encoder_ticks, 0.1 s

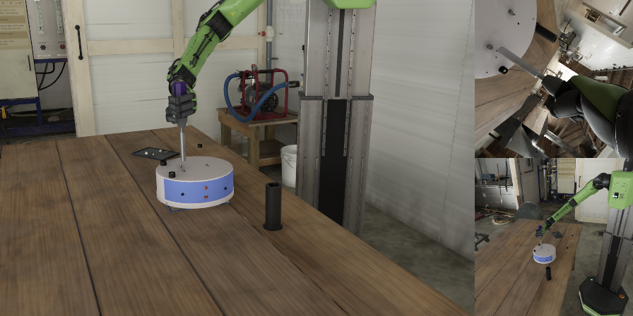R joints -16 50 73 24 -43, 488 -528 257, 84 -53 -14, 51 85 -13, 0, tips 36 65 102, 20 38 69, 5 38 67, -9 33 64. Torso joints 887. Base. Camera 1628 -306 508, -95 -3 -31, -3 100 -1
1871,2617,2884,2316,1564,0,36,65,102,20,38,69,5,38,67,-9,33,64,887,0,0,2048

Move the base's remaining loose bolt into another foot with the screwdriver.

1868,2620,2889,2311,1569,0,34,72,97,21,45,54,5,45,54,-10,42,48,887,0,0,2048
